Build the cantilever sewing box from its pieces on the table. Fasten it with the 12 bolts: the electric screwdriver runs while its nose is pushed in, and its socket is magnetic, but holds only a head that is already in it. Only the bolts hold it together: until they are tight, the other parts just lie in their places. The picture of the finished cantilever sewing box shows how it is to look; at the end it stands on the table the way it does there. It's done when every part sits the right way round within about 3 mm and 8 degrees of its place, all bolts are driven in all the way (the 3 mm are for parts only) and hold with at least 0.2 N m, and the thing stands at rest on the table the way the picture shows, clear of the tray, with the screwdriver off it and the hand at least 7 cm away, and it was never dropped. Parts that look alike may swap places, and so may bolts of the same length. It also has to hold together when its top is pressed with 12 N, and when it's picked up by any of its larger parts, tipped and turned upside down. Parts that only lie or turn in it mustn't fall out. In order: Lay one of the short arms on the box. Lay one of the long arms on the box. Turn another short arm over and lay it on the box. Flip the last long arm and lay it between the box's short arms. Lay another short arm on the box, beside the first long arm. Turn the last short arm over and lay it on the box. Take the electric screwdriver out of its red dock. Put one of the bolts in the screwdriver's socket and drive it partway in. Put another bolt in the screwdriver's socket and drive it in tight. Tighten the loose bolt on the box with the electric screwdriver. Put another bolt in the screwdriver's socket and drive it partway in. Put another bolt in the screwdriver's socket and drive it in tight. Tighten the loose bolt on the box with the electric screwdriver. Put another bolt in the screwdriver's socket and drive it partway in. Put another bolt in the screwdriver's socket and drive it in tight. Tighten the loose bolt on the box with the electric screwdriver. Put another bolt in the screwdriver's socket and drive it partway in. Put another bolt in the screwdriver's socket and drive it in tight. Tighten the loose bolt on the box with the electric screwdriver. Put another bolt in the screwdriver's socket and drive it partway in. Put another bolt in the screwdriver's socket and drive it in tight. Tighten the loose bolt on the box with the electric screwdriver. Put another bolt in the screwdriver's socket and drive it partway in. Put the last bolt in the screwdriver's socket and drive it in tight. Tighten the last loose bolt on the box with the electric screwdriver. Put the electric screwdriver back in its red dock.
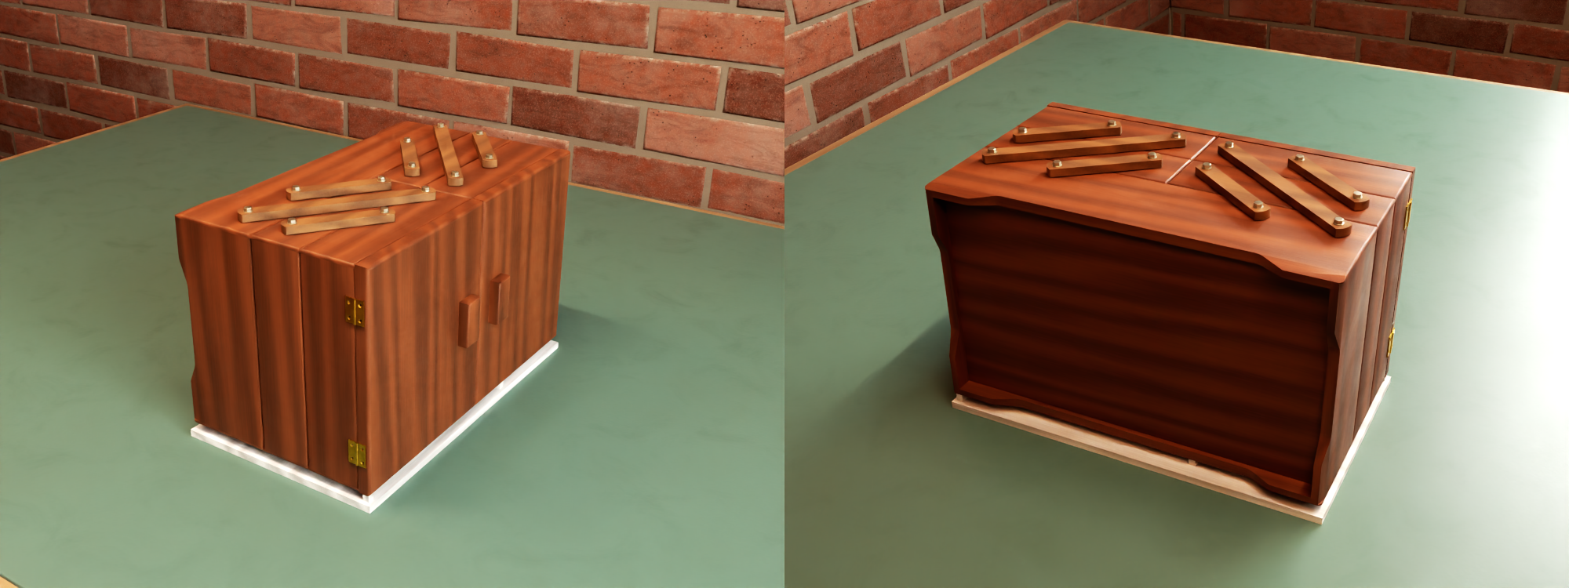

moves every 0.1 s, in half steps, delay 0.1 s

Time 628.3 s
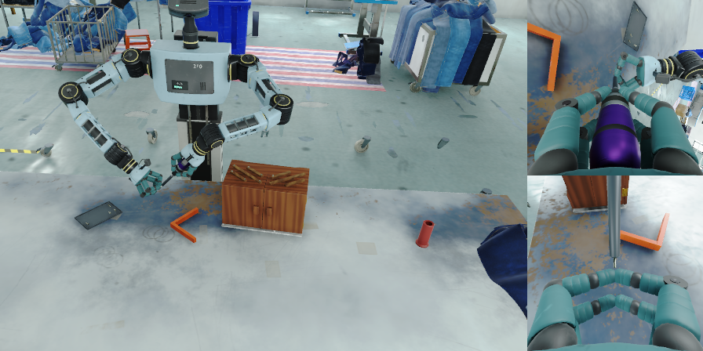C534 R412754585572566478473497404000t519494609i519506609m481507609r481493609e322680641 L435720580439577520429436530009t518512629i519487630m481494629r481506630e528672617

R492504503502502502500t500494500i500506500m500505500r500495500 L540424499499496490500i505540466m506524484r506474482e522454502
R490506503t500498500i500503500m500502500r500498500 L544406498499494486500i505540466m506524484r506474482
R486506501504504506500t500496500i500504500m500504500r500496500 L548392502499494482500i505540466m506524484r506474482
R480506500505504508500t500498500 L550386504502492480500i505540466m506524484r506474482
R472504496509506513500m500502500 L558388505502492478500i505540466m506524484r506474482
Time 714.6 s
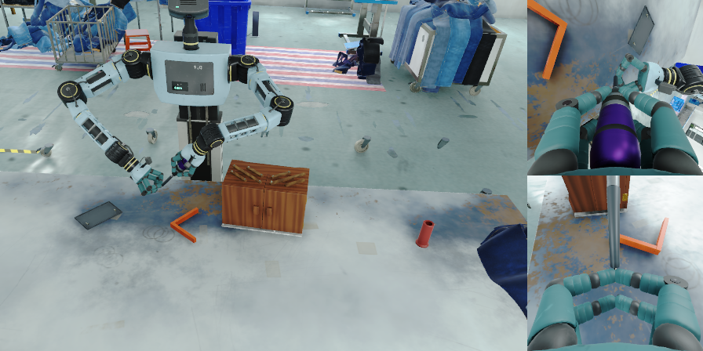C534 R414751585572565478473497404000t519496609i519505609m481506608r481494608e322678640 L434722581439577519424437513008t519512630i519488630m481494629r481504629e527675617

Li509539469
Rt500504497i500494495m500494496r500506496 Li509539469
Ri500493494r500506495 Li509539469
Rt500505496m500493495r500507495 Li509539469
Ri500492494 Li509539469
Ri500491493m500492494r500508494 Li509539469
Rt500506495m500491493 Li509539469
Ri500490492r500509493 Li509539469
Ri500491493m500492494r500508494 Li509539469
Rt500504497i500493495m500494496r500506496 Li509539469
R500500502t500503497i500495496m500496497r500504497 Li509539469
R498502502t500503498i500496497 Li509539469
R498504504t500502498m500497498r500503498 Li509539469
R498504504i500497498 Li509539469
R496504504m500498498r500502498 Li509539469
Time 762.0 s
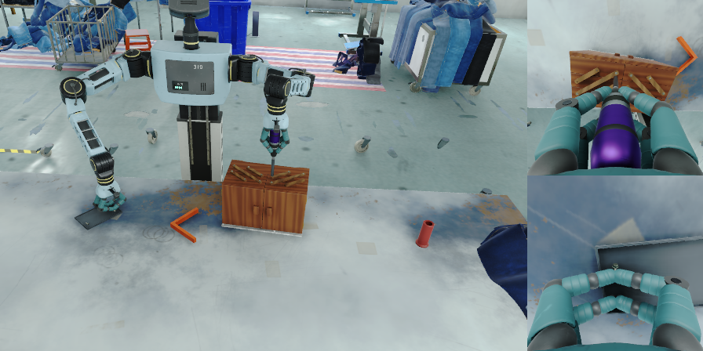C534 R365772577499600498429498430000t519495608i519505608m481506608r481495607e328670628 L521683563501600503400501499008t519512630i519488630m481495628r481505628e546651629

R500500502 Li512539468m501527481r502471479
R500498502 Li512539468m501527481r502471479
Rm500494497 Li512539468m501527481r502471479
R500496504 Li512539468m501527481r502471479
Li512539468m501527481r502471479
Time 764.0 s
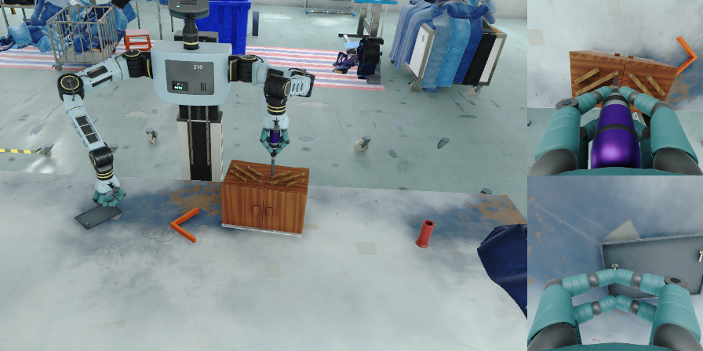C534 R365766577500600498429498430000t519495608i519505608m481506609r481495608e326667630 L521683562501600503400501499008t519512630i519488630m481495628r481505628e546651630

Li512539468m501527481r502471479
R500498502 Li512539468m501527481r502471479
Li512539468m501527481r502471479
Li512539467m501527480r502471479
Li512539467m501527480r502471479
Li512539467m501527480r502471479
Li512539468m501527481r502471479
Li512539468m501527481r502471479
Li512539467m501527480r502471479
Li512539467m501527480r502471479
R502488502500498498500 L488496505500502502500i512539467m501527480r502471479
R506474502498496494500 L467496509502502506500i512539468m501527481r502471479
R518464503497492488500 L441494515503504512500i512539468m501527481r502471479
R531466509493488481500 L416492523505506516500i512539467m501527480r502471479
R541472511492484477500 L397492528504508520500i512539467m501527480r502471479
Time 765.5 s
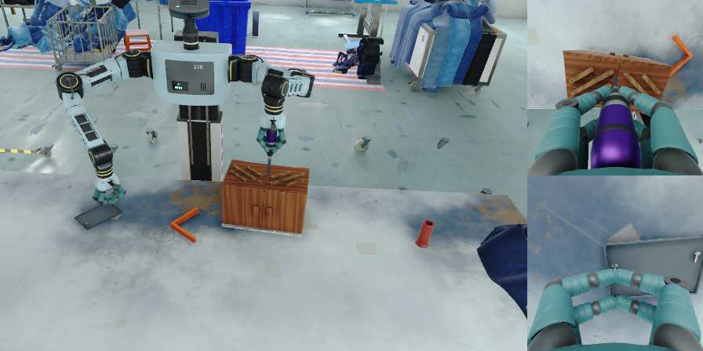C534 R367762577504600496431500428000t519495608i519505608m481506609r481495608e324665632 L515683564497600504400496501008t519512630i519488630m481495628r481505628e545651628

R549478512492484475500 L387492531506510523500i512539467m501527480r502472479
R551480512490482475500 L383494533506510525500i512539467m501527480r502472479
R551480512490482475500 L383494531506510527500i512539467m501527480r502471479
R551480512490484475500 L381496531504510526500i512539467m501527480r502471479
R551482512488484475500 L379496529504510526500i512539467m501527480r502471479
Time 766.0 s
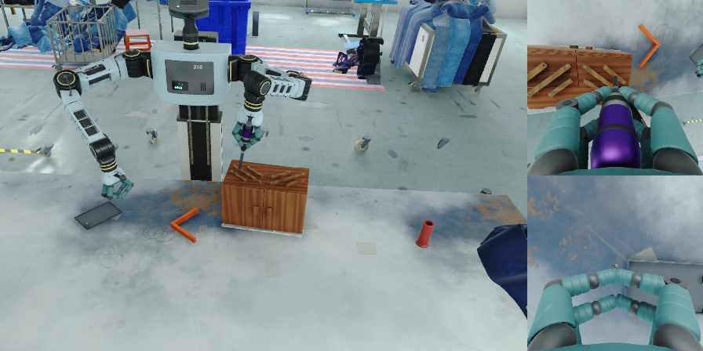C534 R378757579522597491441506419000t519495608i519505608m481506609r481495608e321666635 L491682570481598508402480507008t519512630i519488630m481495628r481505628e541654625

R553486512488484475500 L379498529504510526500i512539467m501527480r502472479
R553486510486484475500 L377500528506510529500i512539468m500529478r502472480
R553486510486484475500 L381510529504510528500i512539468r502472480
R553486510486484475500 L385526527504510530500i512539468r502472480e474526480
R553484510486484475500i500496497e500506502 L398550526504510530500i512539468r502472480
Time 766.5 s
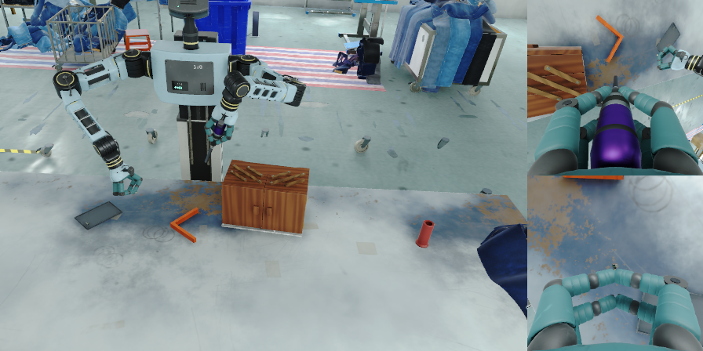C534 R390754581539591486452508413000t519495608i519505608m481506609r481495608e320668638 L465683575464592513408462513008t519512630i519488630m481495628r481505628e535658619

R555484512486484475500 L414572525504510530500i512539468r502472480
R555484512484486475500 L432588521502510530500i512539468r502472480
R555484514484486477500 L446602518502508530500i512539468r502472480
R555484512482486476500 L453604514500506526500i512539468r502472480
R555484514482486476500 L455602514500506522500i512539468r502472480
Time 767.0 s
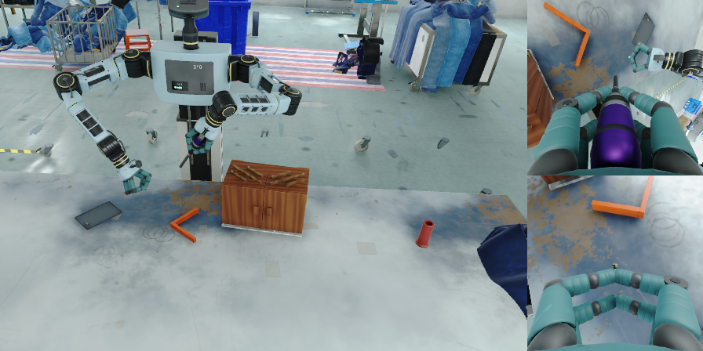C534 R401751583556581482463505407000t519495608i519505608m481506609r481495608e320670638 L448700579447583518419444518008t519512630i519488630m481495628r481505628e534668620

R553490512482486476500 L455590514499504518500i512539468r502472480
R551496514482488476500 L457578515i512539468r502472480
R541506511483490481500 L459562515i512539468r502472480
R529518510487492485500 L465548513i512539468r502472480
R515522507 L475532510500500502500i512539468r502472480
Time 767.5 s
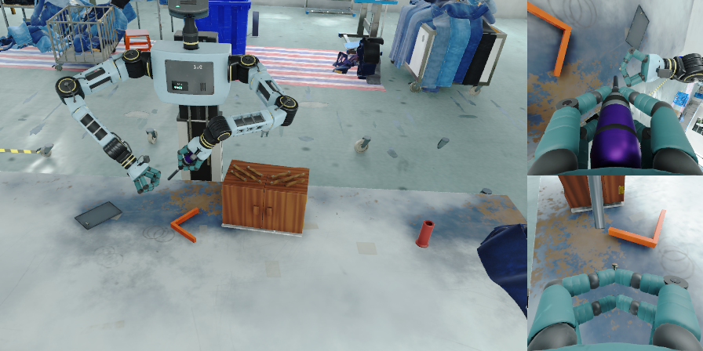C534 R412750584570568478472498404000t519495608i519505608m481506609r481495608e321676639 L439717581440577520425436520008t519512630i519488630m481495628r481505628e530677620

R508514505496498494500 Li512539468r502472480
Li512539468r502472480
Li512539468r502472480
Li512539468r502472480
Li512539468r502472480
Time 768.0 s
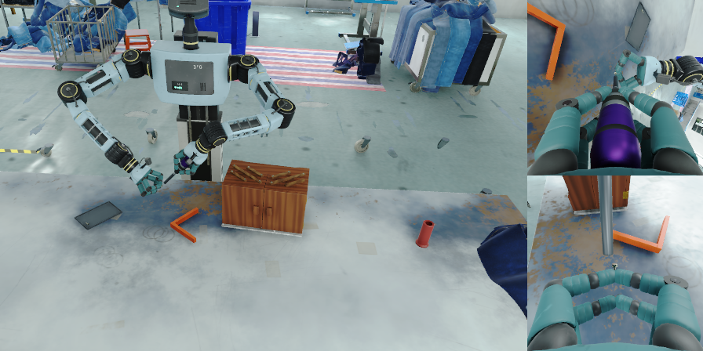C534 R413752585572565478474497404000t519495608i519505608m481506609r481495608e322678640 L436720582439577520426436520008t519512630i519488630m481495628r481505628e529678620

Li512539468r502472480
Li512539468r502472480
Li512539468r502472480
Li512539468r502472480
Li512539468r502472480
Li512539468r502472480
Li512539468r502472480
Li512539468r502472480
Li512539468r502472480
Li512539468r502472480
Li512539468r502472480
Li512539468r502472480
Li512539468r502472480
Li512539468r502472480
Li512539468r502472480
L498500500500498498500i512539468r502472480
L492504495504494498500i512539468r502472480
L488506495504494496500i512539468r502472480
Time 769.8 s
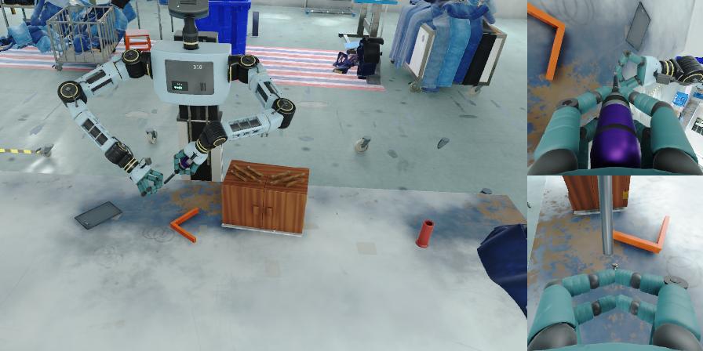C534 R413752585572566478473497404000t519495608i519504608m481506609r481495608e322678640 L436720582439577520426436520008t519512630i519488630m481495628r481505628e528678620

L488508497504494498500i512539468r502472480
Li512539468r502472480
L498502502i512539468r502472480
Li512539468r502472480
Li512539468r502472480
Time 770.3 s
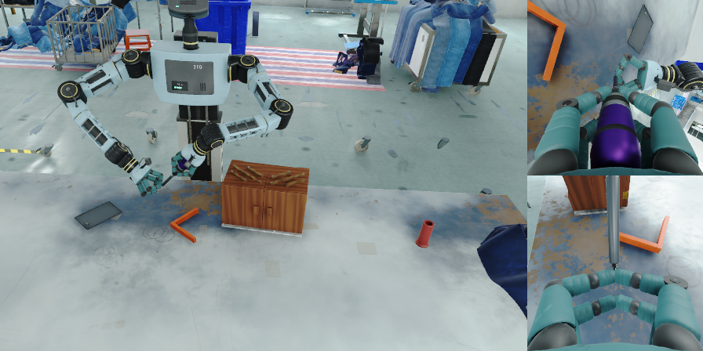C534 R413752585572565478473497404000t519495608i519504608m481506609r481495608e322678640 L434722581439577520424436516008t519512630i519488630m481495628r481505628e527679619

Li512539468r502472480
Li512539468r502472480
Li512539468r502472480
Li512539468r502472480
Li512539468r502472480
Li512539468r502472480
Li512539468r502472480
Rt500504497i500494496m500492495r500506496 Li512539468r502472480
Rt500506495i500490493m500489491r500510493 Li512539468r502472480
R502498500t500507495i500490492r500510492 Li512539468r502472480
Rm500489491 Li512539468r502472480
Rr500510492 Li512539468r502472480
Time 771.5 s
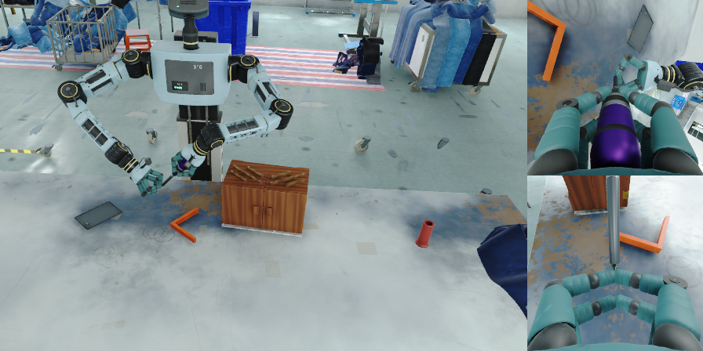C534 R413752585572566478473497404000t519495608i519504608m481506609r481495607e322678640 L434722581439577519424436516008t519512630i519488630m481495628r481505628e527679619

R502498504 Li512539468r502472480
Li512539468r502472480
R502496504 Li512539468r502472480
Li512539468r502472480
R500496500 Li512539468r502472480
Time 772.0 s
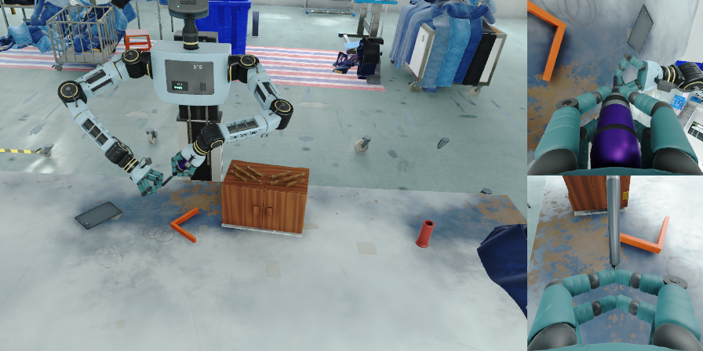C534 R414752585572565478473497404000t519496608i519504608m481505609r481495607e322678640 L434722581439577519424436516008t519512630i519488630m481495628r481505628e527679619

Li512539468r502472480
Li512539468r502472480
R502498500 Li512539468r502472480
Li512539468r502472480
Li512539468r502472480
R504496502 Li512539468r502472480
Li512539468r502472480
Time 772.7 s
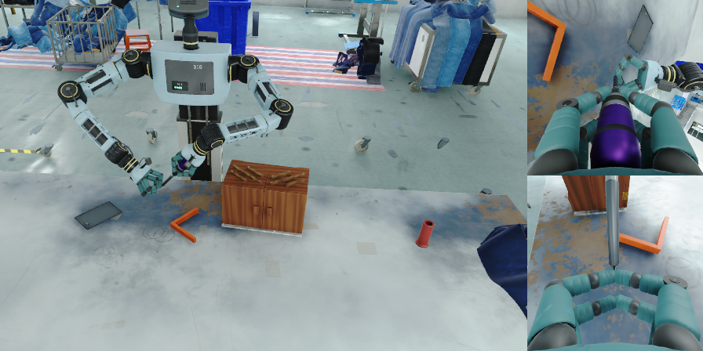C534 R414752585572566478473497404000t519496608i519504608m481505609r481495607e322678640 L434722581439577519424436516008t519512630i519488630m481495628r481505628e527679619

Li512539468r502472480
R502496502 Li512539468r502472480
Li512539468r502472480
Li512539468r502472480
Li512539468r502472480
Li512539468r502472480
Li512539468r502472480
Li512539468r502472480
Li512539468r502472480
Li512539468r502472480
Li512539468r502472480
Rt500505496i500493494m500491493r500508495 Li512539468r502472480
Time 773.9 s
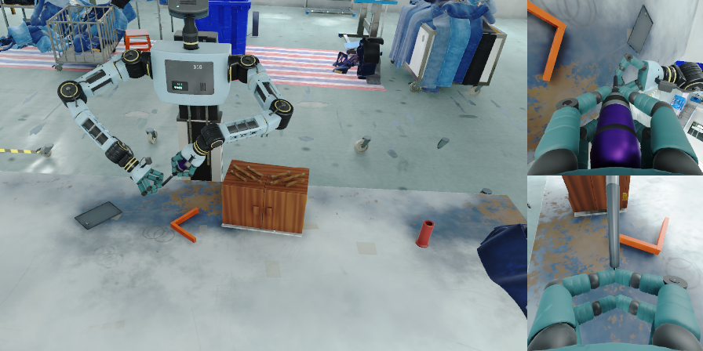C534 R414751585572565478473497404000t519496608i519504608m481506609r481495608e322678640 L434722581439577519424436516008t519512630i519488630m481495628r481505628e527679619

Rt500504497i500495496m500493495r500506496 Li512539468r502472480
R500500502t500503498i500496497m500495496r500504497 Li512539468r502472480
Rt500502499i500497498m500496497r500504498 Li512539468r502472480
R498502502i500498498r500503498 Li512539468r502472480
R496504504t500501499m500497498r500503499 Li512539468r502472480
R494506504i500499499r500502499 Li512539468r502472480
R496506504 Li512539468r502472480
Li512539468r502472480
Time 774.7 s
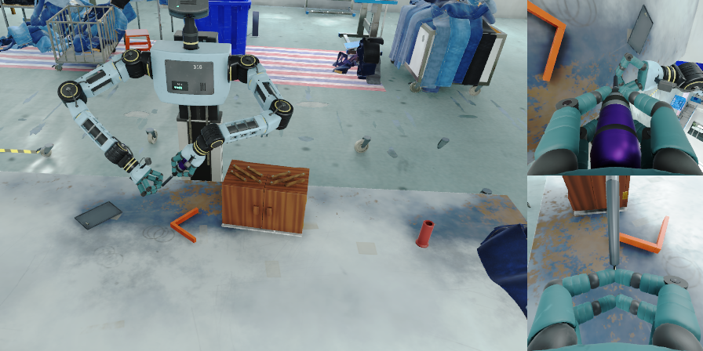C534 R413752585572566478474497404000t519495609i519505609m481506609r481494608e322678640 L434722581439577519424436516008t519512630i519488630m481495628r481505628e527679619

R500500502m500497498 Li512539468r502472480
Rr500502499 Li512539468r502472480
Li512539468r503472480
Li512539469r503472480
Li512539469r503472480
Li512539468r503472480
Ri500499500 Li512539468r503472480
Rm500498498 Li512539468r503472480
Li512539469r503472480
Ri500498499m500497498 Li512539469r503472480
Li512539468r503472480
Li512539468r503472480
Li512539468r503472480
Li512539469r503472480
